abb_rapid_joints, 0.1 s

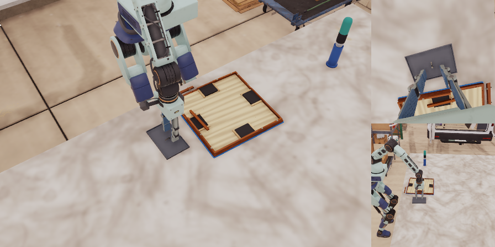R joints 42 48 21 97 -25 39 -96, 495 -231 40, 0 0 -100, -100 1 0, 44. Torso joints 344. Base. Camera 1214 -636 1099, -53 34 -78, 56 83 -1
MoveAbsJ [41.8,48.4,20.9,97.4,-25.5,38.8,-96.5], vmax, fine, tool0;
g_MoveTo 44.1;
Set_torso [343.5];
Set_base [0.0,0.0,0.0];

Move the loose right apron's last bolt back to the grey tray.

MoveAbsJ [42.3,47.1,21.7,97.3,-24.8,40.5,-97.1], vmax, fine, tool0;
g_MoveTo 60.7;
Set_base [0.0,0.2,0.0];
